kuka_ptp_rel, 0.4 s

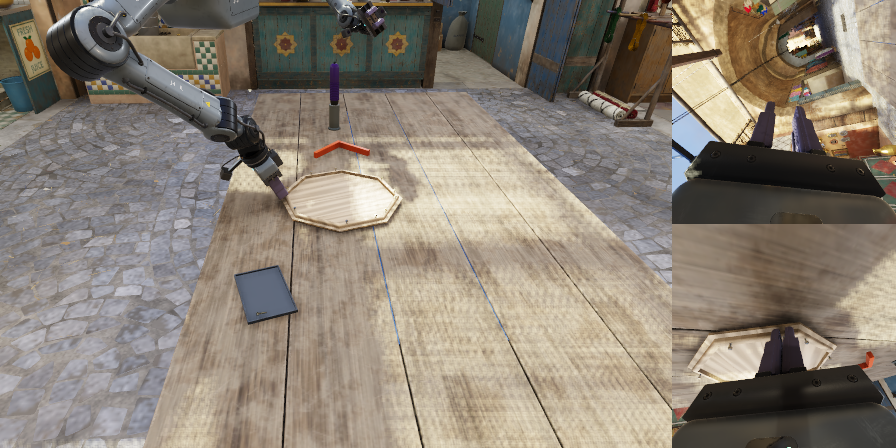R joints -23 75 -41 127 -10 -29 51, 231 -262 37, 32 32 -89, -62 78 6, 6. L joints 81 76 -120 117 33 43 130, 426 166 411, 20 -96 21, 61 -5 -79, 27. Torso joints 479. Base. Camera 537 -1257 595, -13 83 -54, 99 16 1

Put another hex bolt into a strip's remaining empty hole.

R: PTP_REL {A1 -0.02, A2 -0.16, A3 -0.06, A4 -0.17, A5 0.08, A6 0.04, A7 -0.18}
R: GRIP(0.0)
